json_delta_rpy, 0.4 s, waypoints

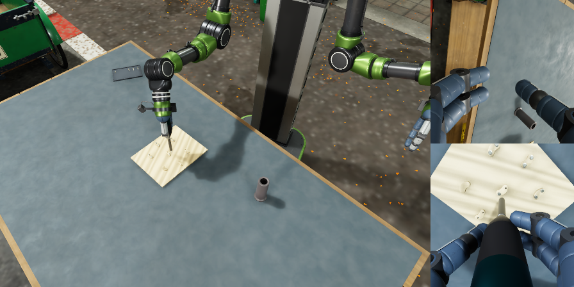R 613 -236 151, 0 0 -100, -87 -50 0, 19, tips 0 -19 145, 12 16 145, -12 18 146. L 401 542 257, 54 -8 -84, 82 -15 55, 26, tips 0 22 146, 12 -21 147, -12 -21 147. Base. Camera 1194 251 992, -56 -28 -78, -44 90 0

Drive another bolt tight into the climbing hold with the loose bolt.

{"right": {"position": {"x": -0.4, "y": -7.0, "z": -2.3}, "grip": 0.04, "thumb": {"thumb_x": 0.0, "thumb_y": 21.1, "thumb_z": -9.0}, "index": {"index_x": 0.0, "index_y": -15.0, "index_z": -6.3}, "middle": {"middle_x": 0.0, "middle_y": -17.7, "middle_z": -7.2}}, "left": {"grip": 0.21, "thumb": {"thumb_x": 0.0, "thumb_y": 0.1, "thumb_z": 0.0}, "index": {"index_x": 0.0, "index_y": 0.7, "index_z": -0.1}, "middle": {"middle_x": 0.0, "middle_y": 0.0, "middle_z": -0.1}}, "base": {"forward": 0.0, "left": -0.1, "turn_left": 0.0}}
